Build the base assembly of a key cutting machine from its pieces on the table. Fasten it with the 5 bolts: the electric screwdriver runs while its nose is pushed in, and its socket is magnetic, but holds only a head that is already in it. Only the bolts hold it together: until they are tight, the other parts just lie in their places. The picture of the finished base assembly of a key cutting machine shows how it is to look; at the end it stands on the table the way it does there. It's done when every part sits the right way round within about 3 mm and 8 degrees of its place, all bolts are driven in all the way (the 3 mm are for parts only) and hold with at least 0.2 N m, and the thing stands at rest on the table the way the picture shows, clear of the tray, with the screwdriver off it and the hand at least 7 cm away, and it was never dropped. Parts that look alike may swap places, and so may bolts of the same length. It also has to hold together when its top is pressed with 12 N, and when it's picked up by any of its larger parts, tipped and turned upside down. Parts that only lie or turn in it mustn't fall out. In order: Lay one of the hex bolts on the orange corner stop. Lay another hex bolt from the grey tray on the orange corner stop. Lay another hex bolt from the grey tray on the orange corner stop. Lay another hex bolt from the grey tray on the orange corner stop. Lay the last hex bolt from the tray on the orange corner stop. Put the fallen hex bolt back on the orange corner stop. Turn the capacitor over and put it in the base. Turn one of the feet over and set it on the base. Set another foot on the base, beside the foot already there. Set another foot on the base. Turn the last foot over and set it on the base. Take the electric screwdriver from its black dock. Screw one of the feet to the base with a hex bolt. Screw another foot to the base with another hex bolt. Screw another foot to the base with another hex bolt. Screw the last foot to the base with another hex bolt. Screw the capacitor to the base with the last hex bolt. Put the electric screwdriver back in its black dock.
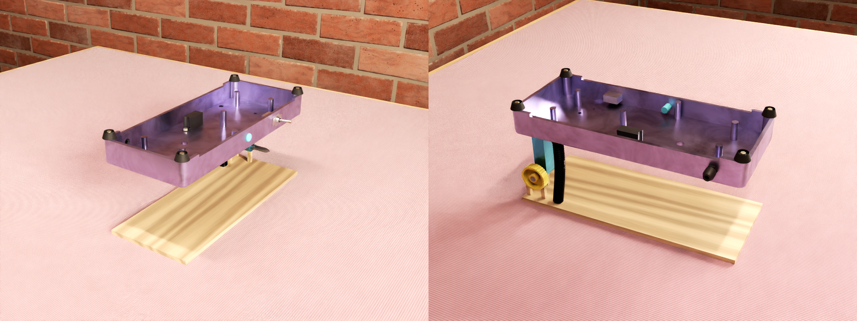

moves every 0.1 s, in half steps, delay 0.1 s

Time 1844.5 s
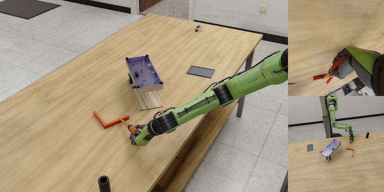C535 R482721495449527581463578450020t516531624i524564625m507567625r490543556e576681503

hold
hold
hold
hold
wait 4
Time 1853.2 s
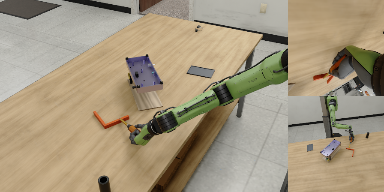C535 R482720495450528582461577450019t514531624i525563625m507568625r490543556e575681503

hold
hold
hold
Rt502527489
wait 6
Ri497489496
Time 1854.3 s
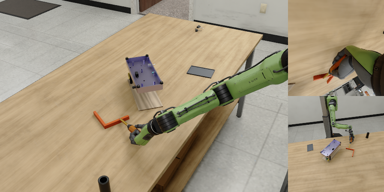C535 R482720495449528582461577450019t515531624i525563625m507568625r490543556e575681503

hold
Rt502527489
hold
Rt503527489
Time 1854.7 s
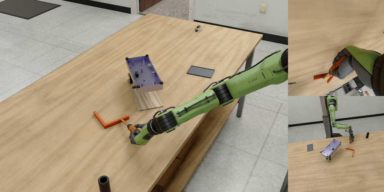C535 R482720496450527582461577450019t514531624i524563625m507568625r490543556e575680503

R499500502
hold
hold
hold
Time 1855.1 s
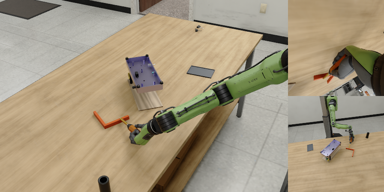C535 R482720496450527582461577450019t515531624i524563625m507568625r490543556e575680503

hold
hold
hold
hold
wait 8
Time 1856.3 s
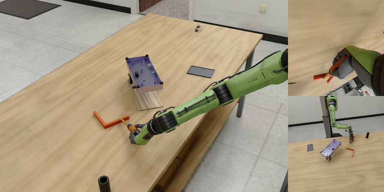C535 R482720496450527582461577450019t515531624i524563625m507568625r490543556e575680503

R501498503499500502500
R502498501499500504500
hold
R500496500
hold
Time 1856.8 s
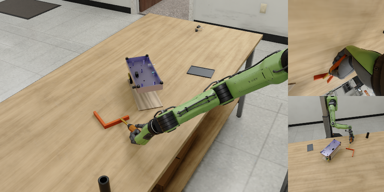C535 R482720496449527582460576449020t515531624i524563625m507568625r490543556e576680504

R498494499499500502500
R499490497499500504500
R501488498
R503490497499502502500
